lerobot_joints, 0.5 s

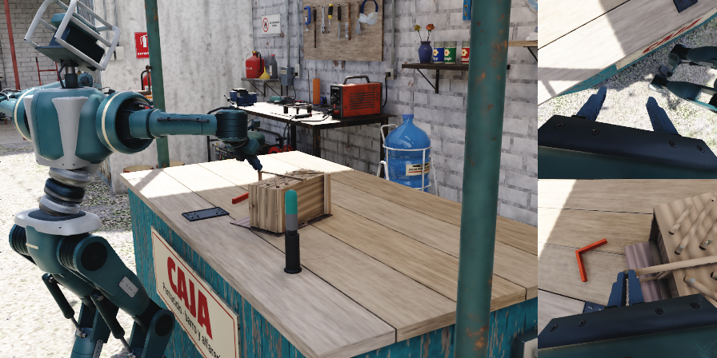R joints 91 78 -100 122 -129 60 63, 490 -345 179, 62 -7 -78, -11 -99 0, 6. L joints 104 82 -89 114 -70 87 -36, 392 324 273, 11 -32 -94, -94 -34 0, 69. Torso joints 368. Base. Camera -1024 -1475 599, 79 56 -24, 57 -82 -3
{"right_j1.pos": 91.2, "right_j2.pos": 77.5, "right_j3.pos": -99.9, "right_j4.pos": 122.4, "right_j5.pos": -128.7, "right_j6.pos": 60.5, "right_j7.pos": 62.6, "right_grip.pos": 6, "left_j1.pos": 103.9, "left_j2.pos": 81.6, "left_j3.pos": -88.6, "left_j4.pos": 113.9, "left_j5.pos": -70.1, "left_j6.pos": 87.1, "left_j7.pos": -35.9, "left_grip.pos": 63, "t1.pos": 368.2, "forward.pos": 0.0, "left.pos": 0.0, "turn_left.pos": 0.0}

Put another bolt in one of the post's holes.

{"right_j1.pos": 90.3, "right_j2.pos": 77.1, "right_j3.pos": -100.2, "right_j4.pos": 122.0, "right_j5.pos": -129.8, "right_j6.pos": 59.7, "right_j7.pos": 63.3, "right_grip.pos": 0, "left_j1.pos": 103.9, "left_j2.pos": 81.6, "left_j3.pos": -88.6, "left_j4.pos": 113.8, "left_j5.pos": -70.2, "left_j6.pos": 87.1, "left_j7.pos": -35.9, "left_grip.pos": 63, "t1.pos": 368.2, "forward.pos": 0.1, "left.pos": 0.1, "turn_left.pos": 0.0}
